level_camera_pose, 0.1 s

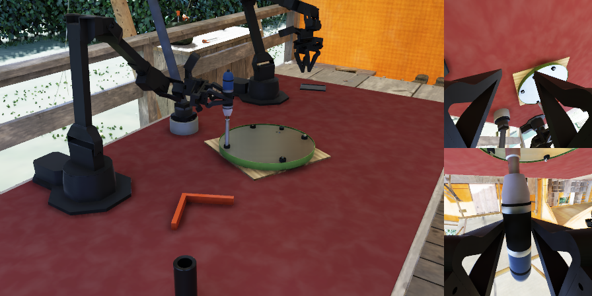R 23 400 1185, 98 12 -15, 15 0 99, 31. L 301 399 1506, -8 94 -34, 31 -30 -90, 44. Camera 589, 0 43 90, 100 0 0
R506600546598512485515500599031 L575600626492594466531470410044

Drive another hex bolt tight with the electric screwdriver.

R507596547598512484516500599027
